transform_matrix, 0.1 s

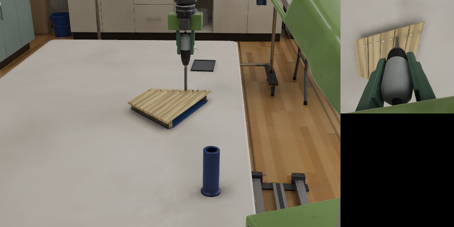R 1048 56 930, 0 0 -100, -40 -92 0, 32. Base. Camera -443 530 1381, 89 -25 -39, -28 -96 -2
matrix: 0.917 -0.398 0.002 1.048 -0.398 -0.917 -0.001 0.056 0.002 0.000 -1.000 0.930; gripper: 0.032
base: 0.000 0.000 0.000

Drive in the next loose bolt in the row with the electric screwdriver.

matrix: 0.917 -0.398 0.001 1.048 -0.398 -0.917 -0.001 0.056 0.001 0.001 -1.000 0.925; gripper: 0.023
